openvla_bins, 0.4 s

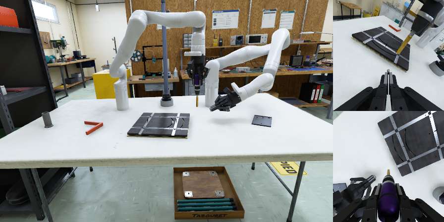R 172 -163 1017, 4 94 33, -82 -16 55, 31. L 274 -18 1060, -88 45 17, -21 -68 70, 2. Camera 430, -4 -94 -33

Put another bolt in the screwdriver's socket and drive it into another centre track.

128 128 128 128 128 128 63 95 135 135 58 144 173 0
